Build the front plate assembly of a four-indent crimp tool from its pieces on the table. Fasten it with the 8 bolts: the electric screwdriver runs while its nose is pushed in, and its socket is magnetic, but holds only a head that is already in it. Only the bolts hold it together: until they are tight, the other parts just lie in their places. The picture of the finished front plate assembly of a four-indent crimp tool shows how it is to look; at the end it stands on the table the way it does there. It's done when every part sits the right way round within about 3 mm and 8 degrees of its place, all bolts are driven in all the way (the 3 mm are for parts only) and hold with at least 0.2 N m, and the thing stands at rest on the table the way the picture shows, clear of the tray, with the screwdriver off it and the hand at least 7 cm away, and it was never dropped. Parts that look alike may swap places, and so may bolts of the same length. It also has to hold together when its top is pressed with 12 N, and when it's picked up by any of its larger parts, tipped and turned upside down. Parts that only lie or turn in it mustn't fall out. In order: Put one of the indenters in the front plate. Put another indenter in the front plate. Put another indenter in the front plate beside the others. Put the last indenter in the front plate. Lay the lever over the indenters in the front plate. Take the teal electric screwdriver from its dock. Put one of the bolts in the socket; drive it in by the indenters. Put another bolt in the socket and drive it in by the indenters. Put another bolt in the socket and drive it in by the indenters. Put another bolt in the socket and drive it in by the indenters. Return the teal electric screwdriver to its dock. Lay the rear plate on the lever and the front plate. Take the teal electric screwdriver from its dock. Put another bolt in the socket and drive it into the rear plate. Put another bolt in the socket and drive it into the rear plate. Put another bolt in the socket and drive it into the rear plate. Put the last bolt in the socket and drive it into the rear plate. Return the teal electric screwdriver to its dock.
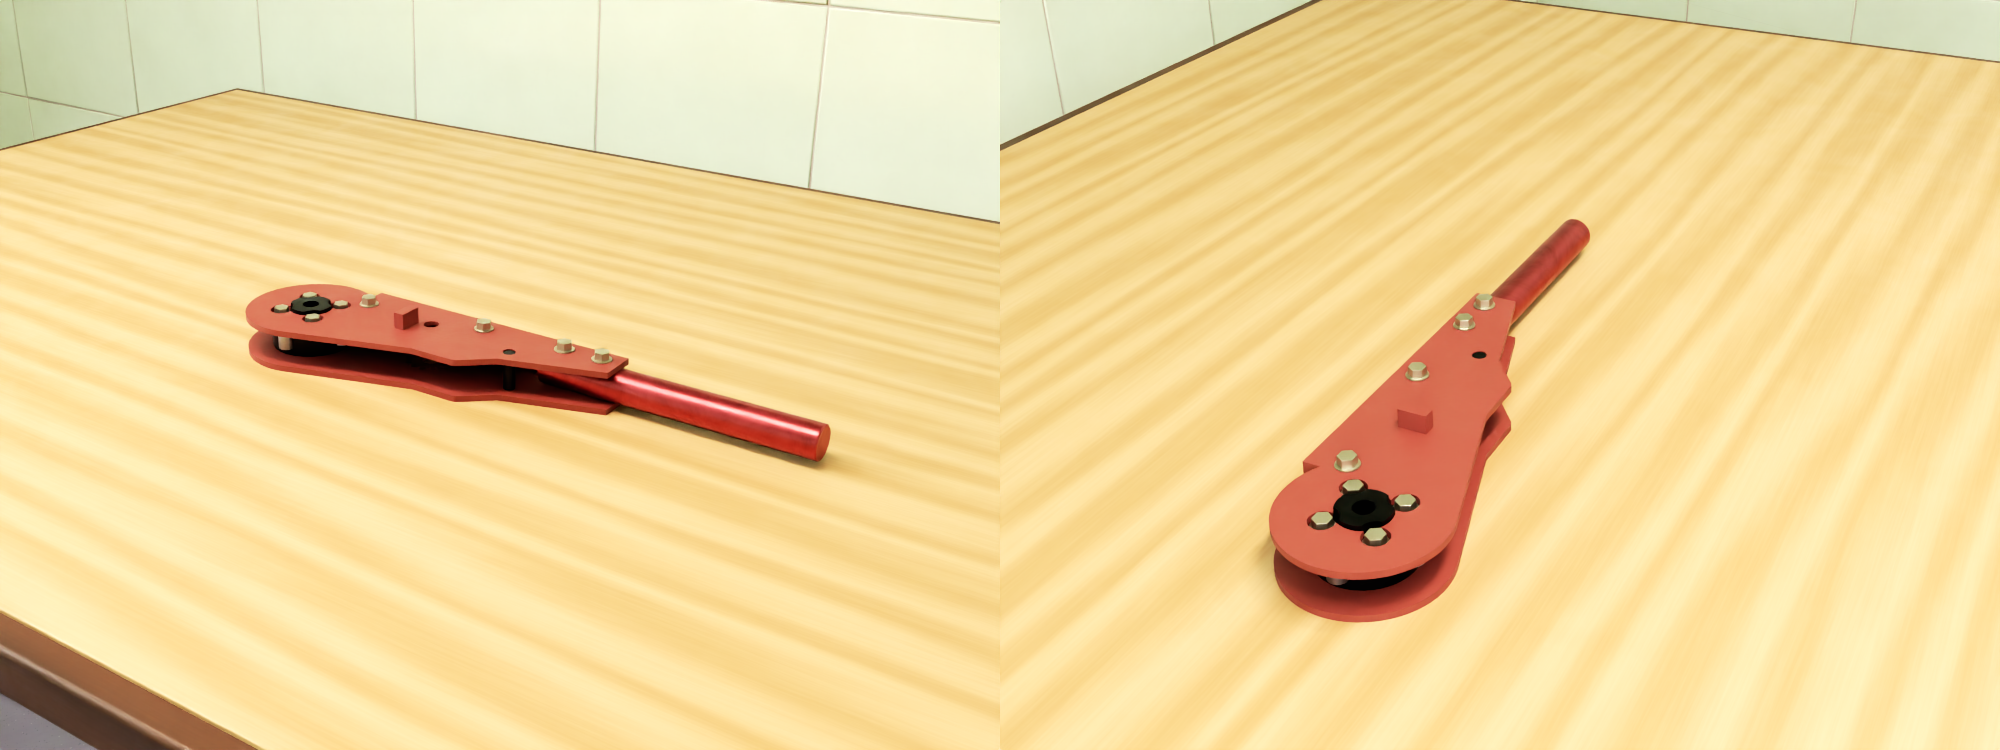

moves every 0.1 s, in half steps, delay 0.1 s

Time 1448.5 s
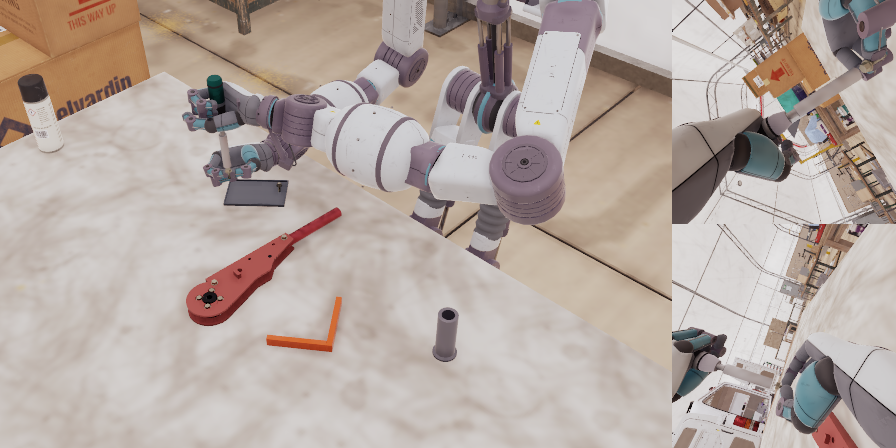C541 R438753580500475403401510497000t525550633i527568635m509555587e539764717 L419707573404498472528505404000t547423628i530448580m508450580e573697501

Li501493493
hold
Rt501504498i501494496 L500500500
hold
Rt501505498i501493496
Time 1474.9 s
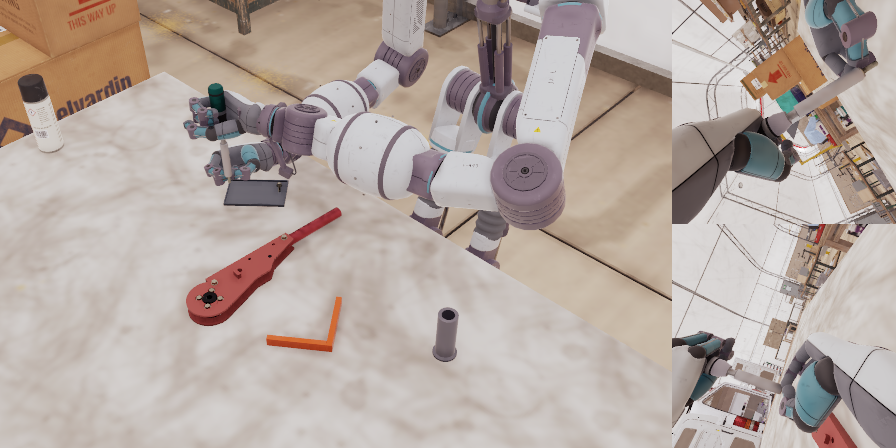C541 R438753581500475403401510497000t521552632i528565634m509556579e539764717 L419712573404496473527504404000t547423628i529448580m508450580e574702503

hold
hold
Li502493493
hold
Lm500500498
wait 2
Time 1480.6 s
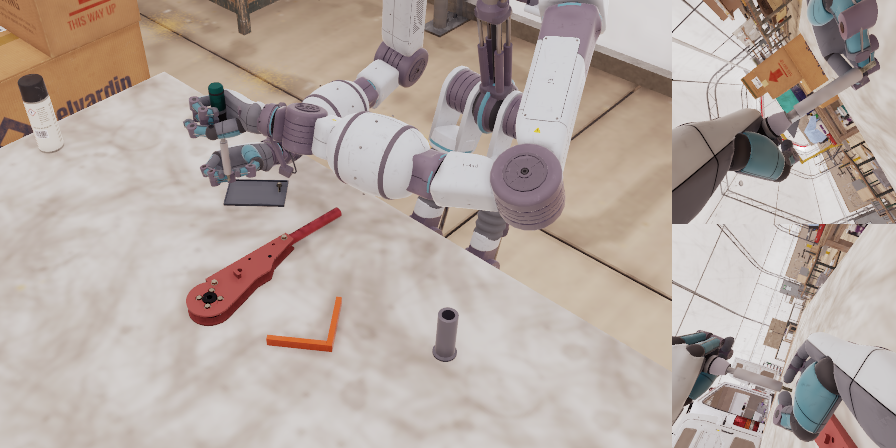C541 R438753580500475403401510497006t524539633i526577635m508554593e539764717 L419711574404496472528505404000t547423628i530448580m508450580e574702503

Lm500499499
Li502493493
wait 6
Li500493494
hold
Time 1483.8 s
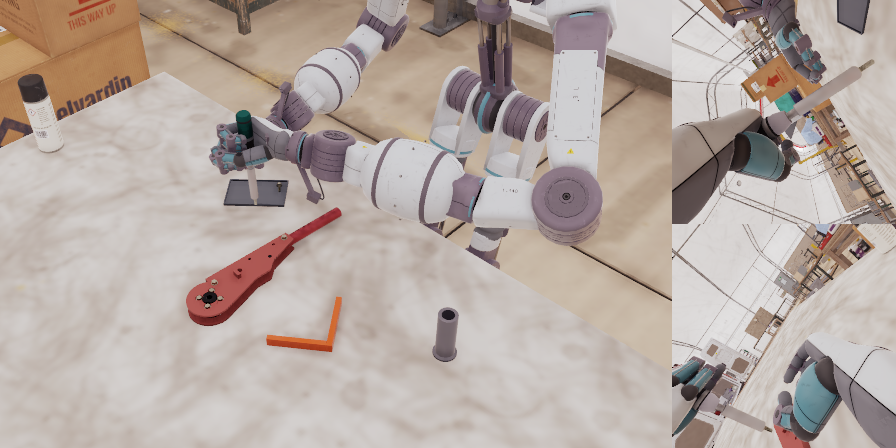C541 R441759595502507400400509498006t524539633i526577635m508554593e526749746 L433724565404498472527505404000t548423628i531448580m508450580e595718507

R514510525531496503500 L531558486e564596583
R516514526535496502500 L521560488i500493493e549592589
R517514528537498503500e415428547 L512562491e535582587
R518516530539498502500 L507556495e520558565
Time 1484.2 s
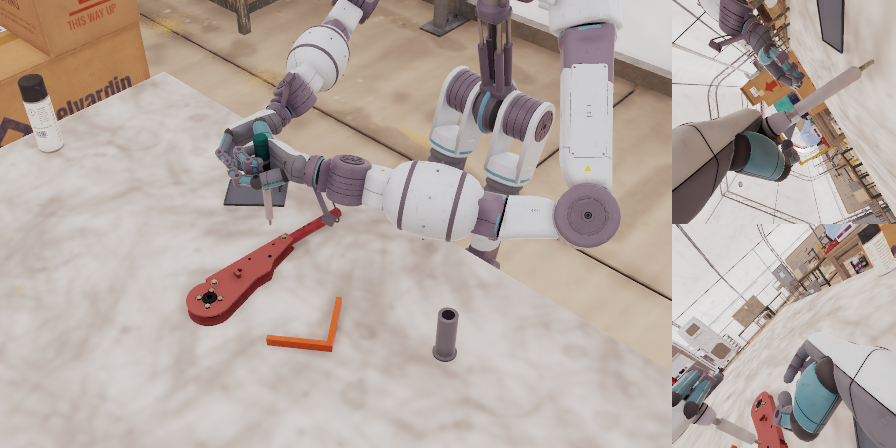C541 R444762601503529404400507499006t524539633i526577635m508554593e509735759 L440736562404497473527505404000t548423628i530448580m508450580e608737523

R520512529539496502500 L499524496e506526532
R517514528539496502500 L499514498e502506510
R517516528539496502500t500501500i500499500 Le499496496
R519516527540498504500 Lm500499500e498492490
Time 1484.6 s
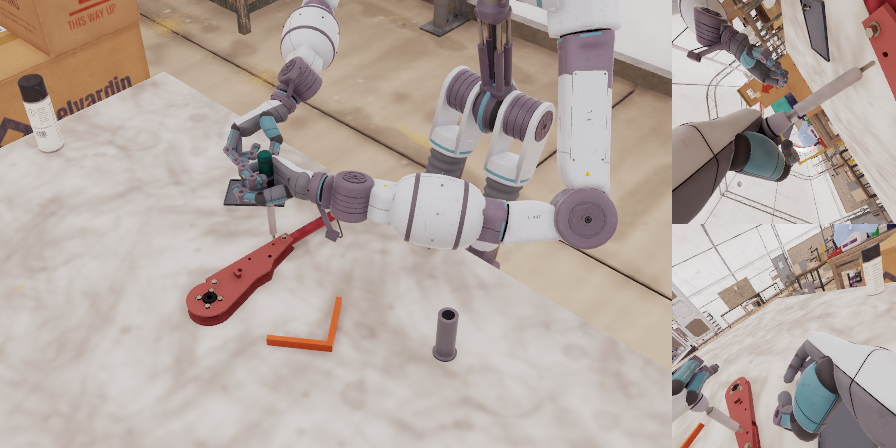C541 R448767609504557418400505499006t524539633i526577635m508554593e489719766 L441744561404497473527505404000t547423628i530448580m508450580e611747534

R519516527542498503500 Le498492488
R518514525541496501500 Le498492490
R516514526541496501500 Le498492490
R514516527539496502500 Le499494492
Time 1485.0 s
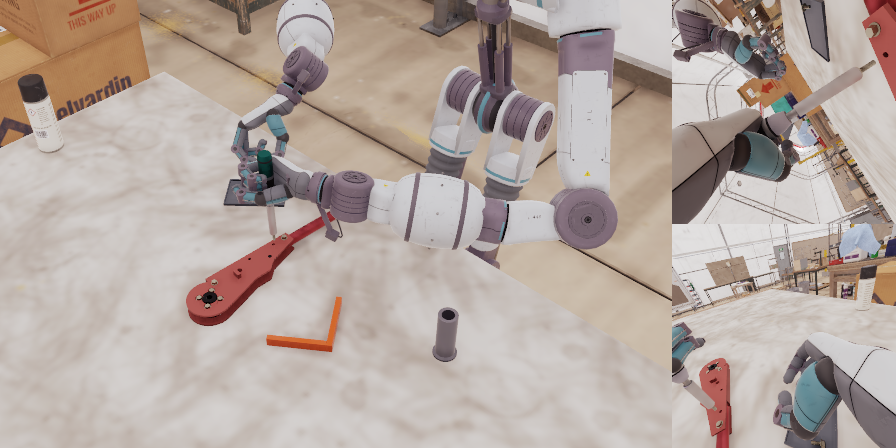C541 R452771615504577437400503498005t524540633i526576635m508554593e478712764 L441744561404497472528505404000t547423628i530448580m508450580e611746534

R514518527539498502500 Le499494492
R516516526539498502500 Lm500500499e498494490
R517516523541498501500 Le498492490
R519518523541496501500 Le499494492
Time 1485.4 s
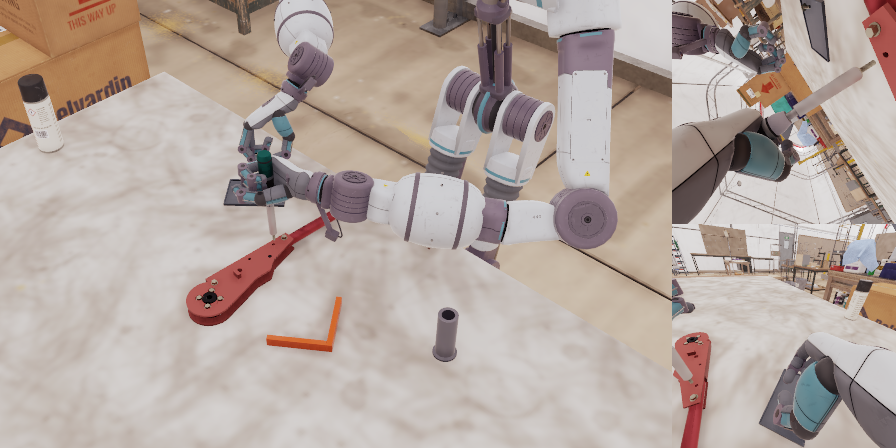C541 R455776622502592460400501498005t524540633i526576635m508554593e473714759 L441744561404497472528505404000t547423628i530448580m508450580e611747533

R519518521539496502500 Le499494492
R519520523539498502500 Le499494492
R516524520537498503500 Le498494490
R512534515531498503500 Le498492490
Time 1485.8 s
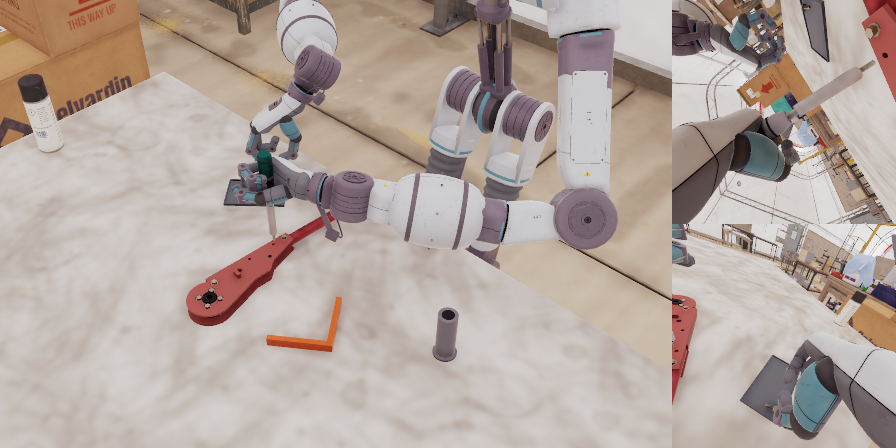C541 R459780629501599486400500496005t524540633i526576635m508554593e472722751 L441744561404497472528505404000t547423628i530448580m508450580e611747533

R508544510522498500500 Le499494492
R503540503511500500500 Lm500499498e499494492
R503530501 Le499494492
Le499494492
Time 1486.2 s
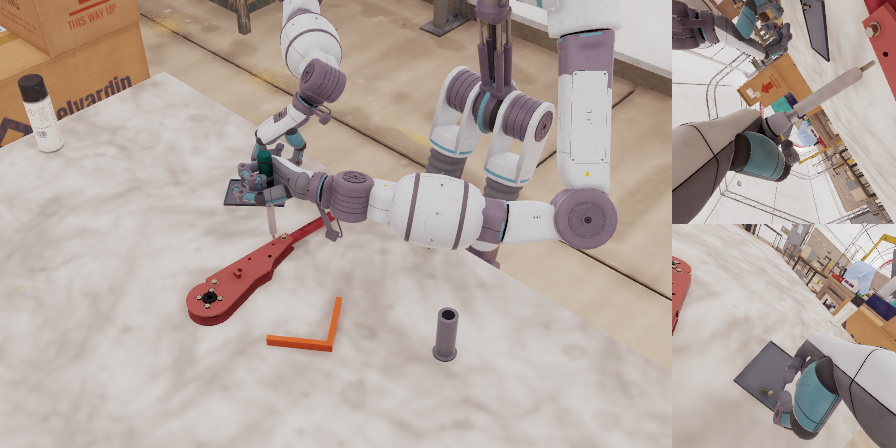C541 R460787631500600499400500495005t524540633i526576635m508554593e473726748 L441744561404497472527505404000t547423628i530448580m508450580e611747533

Li502493493e499494492
Le499494492
Lm500500499e499494492
Le499492492
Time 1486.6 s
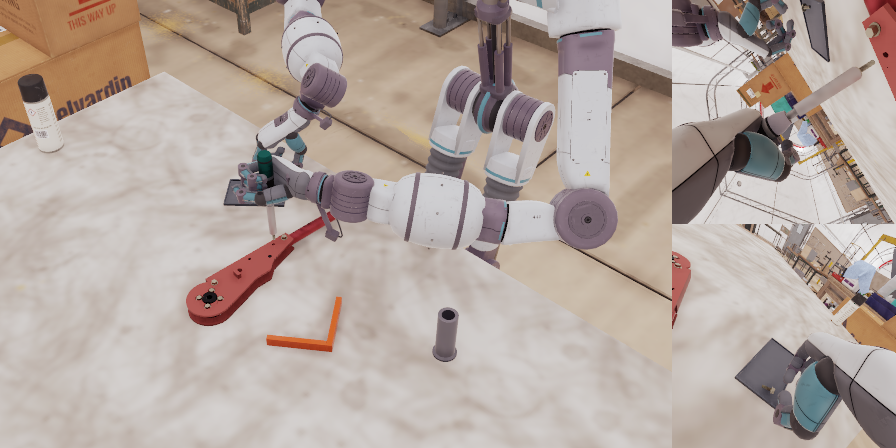C541 R460789631500600499400500495005t524540633i526576635m508554593e474727748 L441744561404497472527505404000t547423628i530448580m508450580e611747533

Le499494492
Li500493494e499494492
Le499494492
Le499492492
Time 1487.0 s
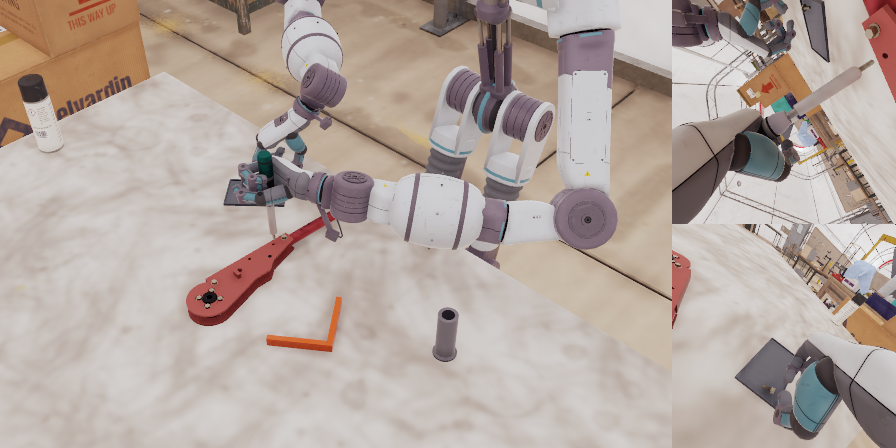C541 R460789631500600499400500495005t524540633i526576635m508554593e474726748 L441744561404497472527505404000t547423628i530448580m508450580e611747533

Le499494492
Lm500499499e499494492
Le498494490
Le498492490
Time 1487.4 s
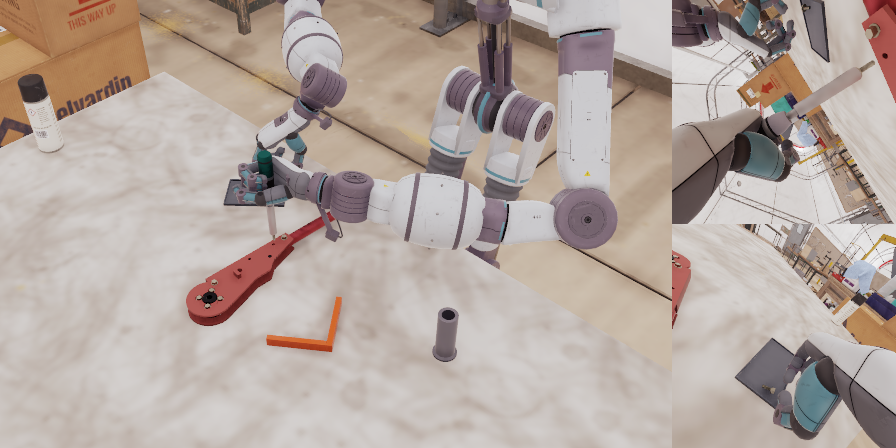C541 R460789631500600499400500495005t524540633i526576635m508554593e474726748 L441744561404497472527505404000t547423628i530448580m508450580e611746533

Le499494492
Li501493493e499494492
Le499494492
Le499494492
Le499494492
Le499494492
Le499494492
Le499494492
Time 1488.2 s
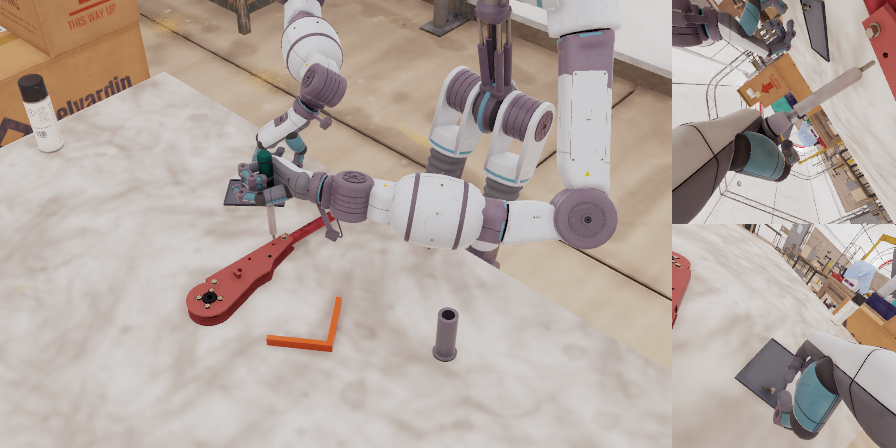C541 R460789631500600499400500495005t524540633i526576635m508554593e474726748 L441744561404497472527505404000t547423628i530448580m508450580e611747534

Le499494492
Le498494490
Le498492490
Le499494492
Le499494492
R500502500 Lm500499500e499494492
Le499492492
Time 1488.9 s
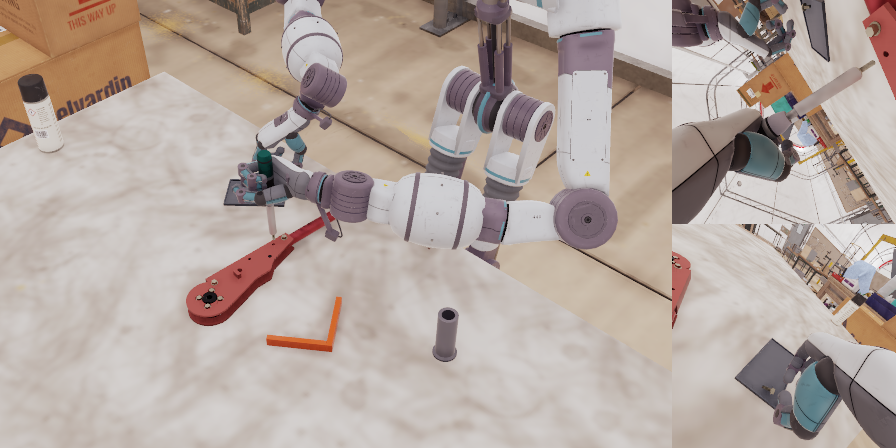C541 R460789631500600499400500495005t524540633i526576635m508554593e474727748 L441744561404497472527505404000t547423628i530448580m508450580e611747533

Le499492492
Le499494492
Le499496492
Le498494490
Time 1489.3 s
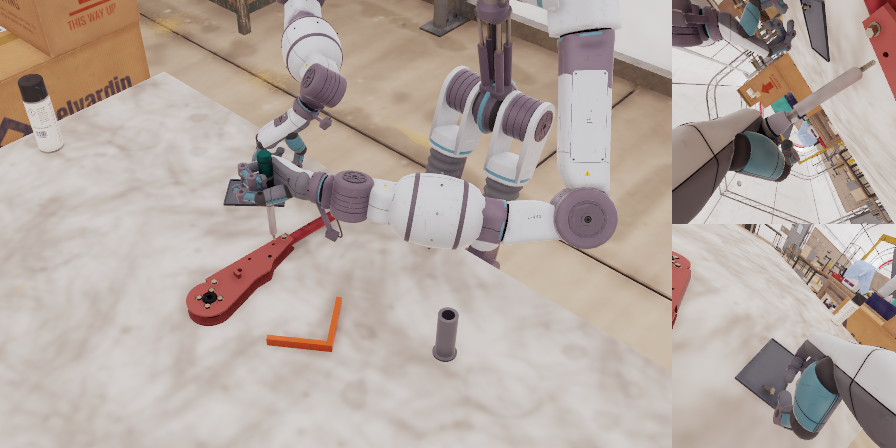C541 R460789631500600499400500495005t524540633i526576635m508554593e474727748 L441744561404497472527505404000t547423628i530448580m508450581e611747534

Lm500500499e498494490
Le499494492
Le499494492
Le499492492
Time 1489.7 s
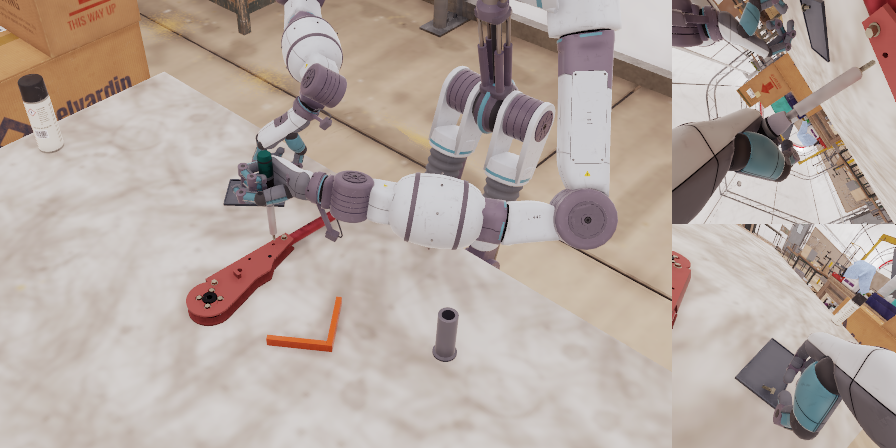C541 R460789631500600499400500495005t524540633i526576635m508554593e474727748 L441744561404497472527505404000t547423628i530448580m508450580e611747533

Lm499500498e499494492
Le499494492
Le499494492
Lm500499499e499492492
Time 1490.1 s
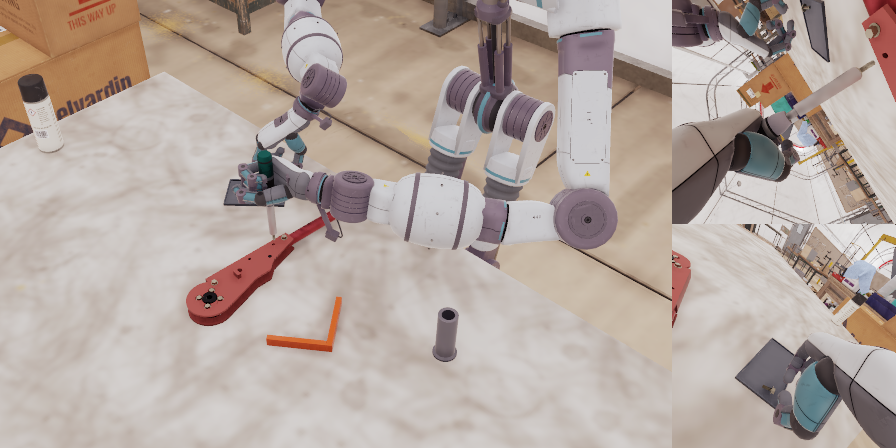C541 R460789631500600499400500495005t524540633i526576635m508554593e474727748 L441744561404497472527505404000t547423628i530448580m507450580e611747534

Le499494492
Le499494492
Lm501499499e499494492
Le498492490
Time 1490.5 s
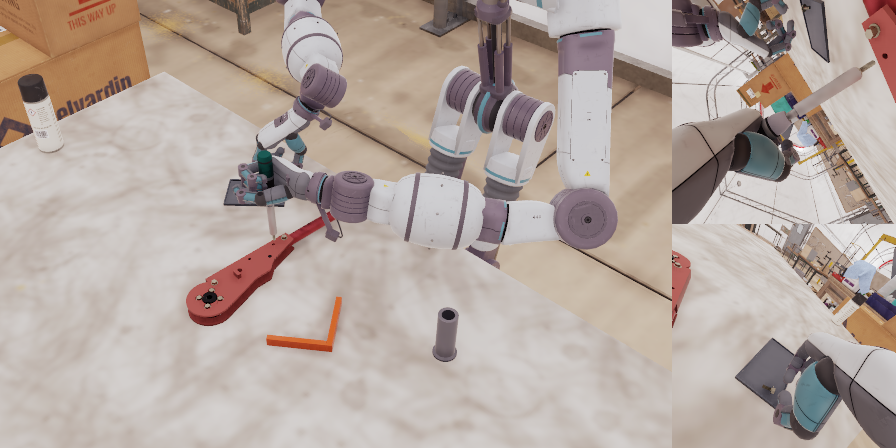C541 R460789631500600499400500495005t524540633i526576635m508554593e474726748 L441744561404497472527505404000t547423628i530448580m507450580e611746534

Le499494492
Le499494492
Le499494492
Le499494492
Le499494492
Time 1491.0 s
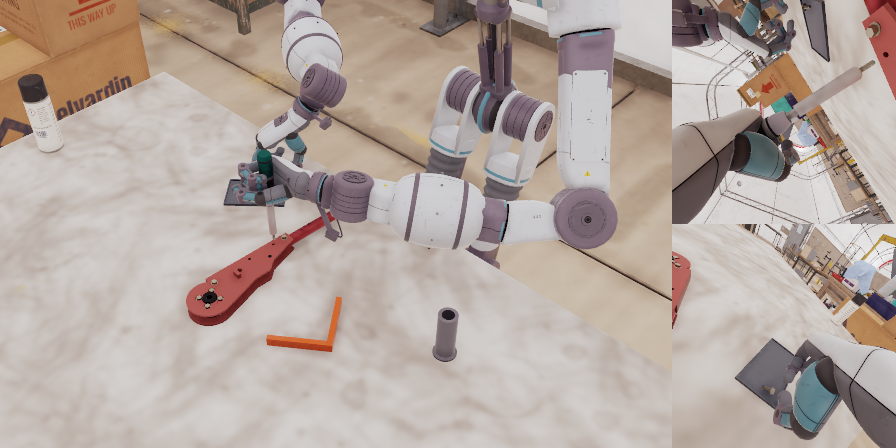C541 R460789631500600499400500495005t524540633i526576635m508554593e474726748 L441744561404497472527505404000t547423628i530448580m508450580e611747534

Le498494490
Le498494490
Le499494492
Le499492492
Le499494492
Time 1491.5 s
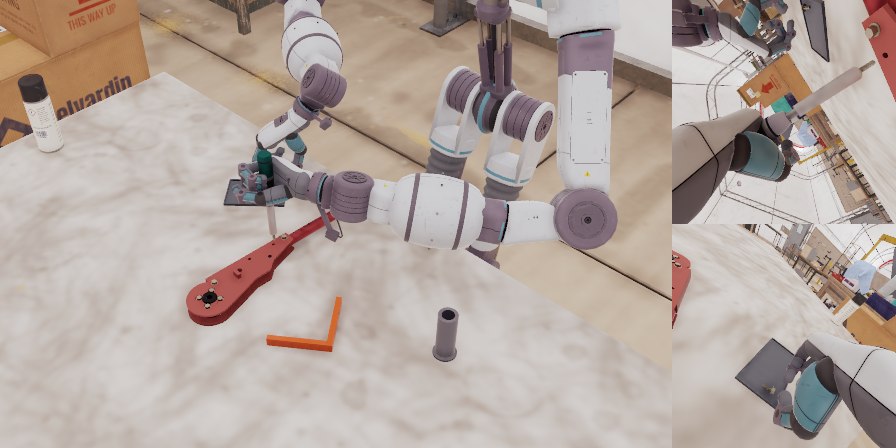C541 R460789631500600499400500495005t524540633i526576635m508554593e474726748 L441744561404497472527505404000t547423628i530448580m508450580e611746533

Le499494492
Lm499500499e499494492
Le499492492
Le499494492
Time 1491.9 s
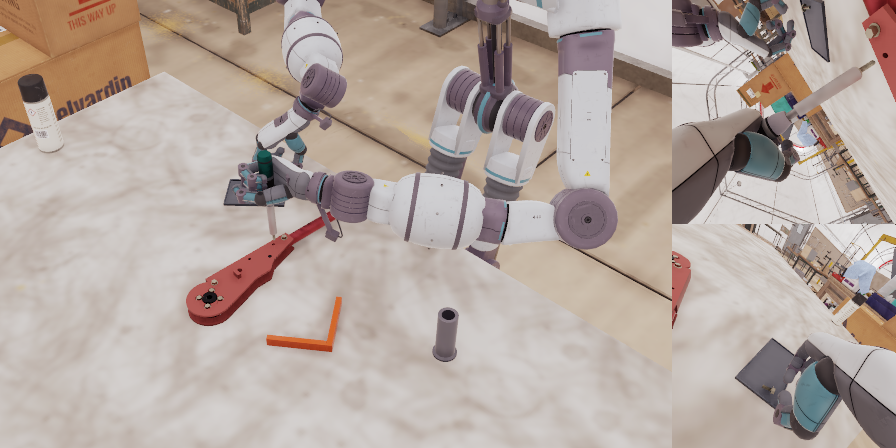C541 R460789631500600499400500495005t524540633i526576635m508554593e474726748 L441744561404497472527505404000t547423628i530448580m507450580e611746533

Le499494492
Le499494492
Le498494490
Lm501499499e499494492
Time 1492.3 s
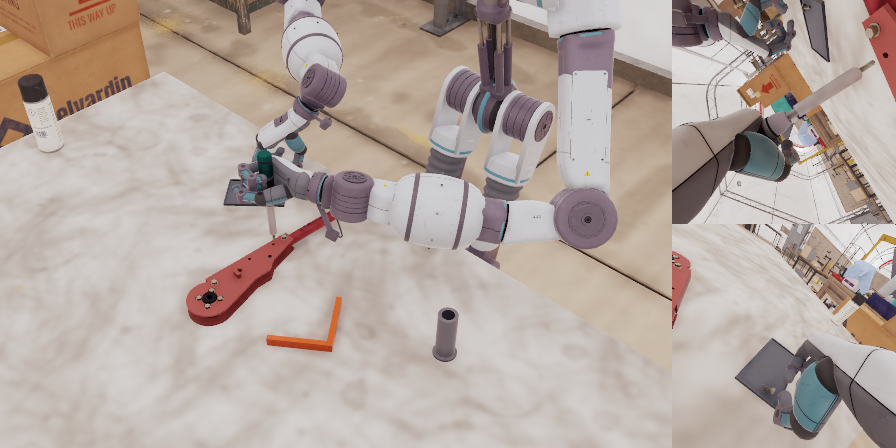C541 R460789631500600499400500495005t524540633i526576635m508554593e474726748 L441744561404497472527505404000t547423628i530448580m507450580e611746534

Le499494492
Le499492492
Le499494492
Le499494492
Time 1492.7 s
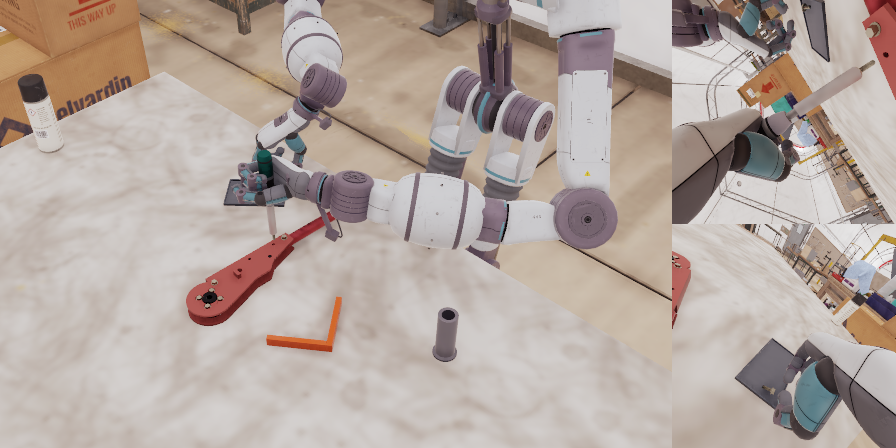C541 R460789631500600499400500495005t524540633i526576635m508554593e474726748 L441744561404497472527505404000t547423628i530448580m508450580e611746534

Le499494492
Le498494490
Le498494490
Le499494492
Le499492492
